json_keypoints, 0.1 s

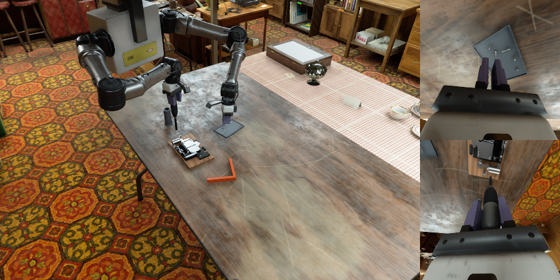R 363 -40 268, 0 0 -100, 10 -99 0, 32. L 479 200 79, 2 -14 -99, -71 70 -11, 10. Base. Camera 1413 -909 1083, -54 57 -62, 74 68 -2
{"right": {"points": [362.5, -40.0, 388.3, 359.9, -13.8, 268.4, 365.3, -65.8, 268.3]}, "left": {"points": [476.4, 216.1, 197.5, 468.9, 210.2, 77.0, 489.9, 189.6, 80.3]}, "base": [0.0, 0.0, 0.000]}

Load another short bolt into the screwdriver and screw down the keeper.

{"right": {"points": [350.9, -63.2, 364.3, 349.3, -53.6, 244.3, 351.3, -73.5, 244.4]}, "left": {"points": [464.2, 200.4, 191.7, 473.3, 221.5, 73.0, 492.8, 199.0, 74.2]}, "base": [-0.1, 0.0, 0.000]}
